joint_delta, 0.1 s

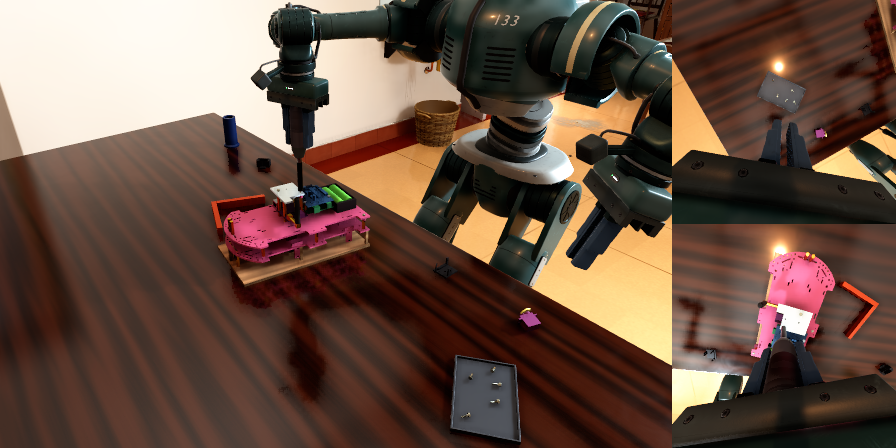R joints 88 30 -78 92 -92 101 42, 486 -116 251, 1 0 -100, 34 -94 0, 31. L joints 43 80 -28 97 -86 88 -27, 445 446 259, 26 -22 -94, -64 -76 0, 9. Torso joints 392. Base. Camera 1031 685 634, -53 -67 -51, -78 62 0

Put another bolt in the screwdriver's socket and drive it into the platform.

R496500497500497496499469 L501498500499499502500501 B500500500
